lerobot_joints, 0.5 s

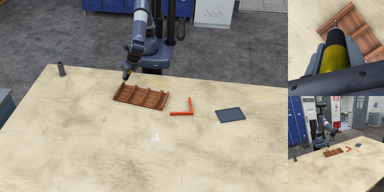R joints -6 36 74 -19 84 130, 511 -22 185, -19 -34 -92, -87 49 0, 35. Torso joints 430. Base. Camera 1847 368 1256, -73 -16 -67, -20 98 -2
{"j1.pos": -6.1, "j2.pos": 36.3, "j3.pos": 74.0, "j4.pos": -18.6, "j5.pos": 84.0, "j6.pos": 130.0, "grip.pos": 32, "t1.pos": 430.0, "forward.pos": 0.0, "left.pos": 0.0, "turn_left.pos": 0.0}

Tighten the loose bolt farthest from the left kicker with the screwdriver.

{"j1.pos": -0.4, "j2.pos": 24.5, "j3.pos": 82.5, "j4.pos": -2.8, "j5.pos": 74.6, "j6.pos": 120.6, "grip.pos": 0, "t1.pos": 430.1, "forward.pos": 0.0, "left.pos": -0.1, "turn_left.pos": 0.0}
